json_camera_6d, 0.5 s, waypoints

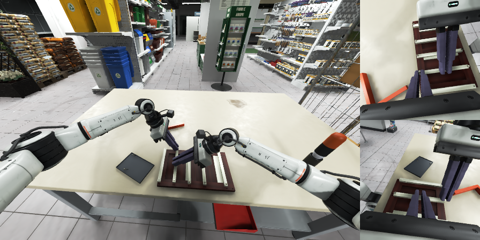R -19 187 543, -75 49 45, 6 -62 79, 9. L -22 135 605, 45 73 52, -6 61 -79, 6. Base. Head 4 38. Camera 519, 0 -79 -61
{"right": {"position": [-0.019, 0.187, 0.543], "rotation": [-0.662, -0.615, -0.428, 0.064, -0.616, 0.785], "gripper": 0.009}, "left": {"position": [-0.022, 0.135, 0.605], "rotation": [0.891, -0.324, -0.317, -0.061, 0.607, -0.792], "gripper": 0.006}, "base": [0.000, 0.000, 0.000], "head": [0.069, 0.662]}

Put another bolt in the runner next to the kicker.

{"right": {"position": [-0.018, 0.189, 0.545], "rotation": [-0.667, -0.613, -0.424, 0.064, -0.613, 0.787], "gripper": 0.009}, "left": {"position": [-0.027, 0.138, 0.609], "rotation": [0.751, -0.494, -0.439, -0.062, 0.609, -0.791], "gripper": 0.000}, "base": [0.000, 0.000, 0.000], "head": [0.070, 0.662]}
